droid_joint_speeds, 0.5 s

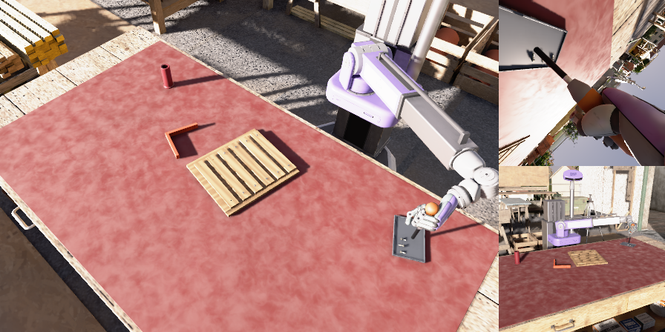R joints -52 99 264 -68 -85 -23, 665 457 160, 41 -90 -17, 82 44 -36, 0, tips 36 65 102, 19 32 74, 6 29 74, -8 26 68, -20 27 68. Torso joints 400. Base. Camera 1391 502 1092, -48 -41 -77, -64 77 0

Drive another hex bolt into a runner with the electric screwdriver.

[-0.05, -0.09, -0.038, -0.41, 0.04, 0.15, 1.00, 0.000, 0.000, 0.000, 0.000, 0.000, 0.000, 0.000, 0.000, 0.000, 0.000, 0.000, 0.000, 0.000, 0.000, 0.000, 0.000, 0.000, 0.000, 0.000]
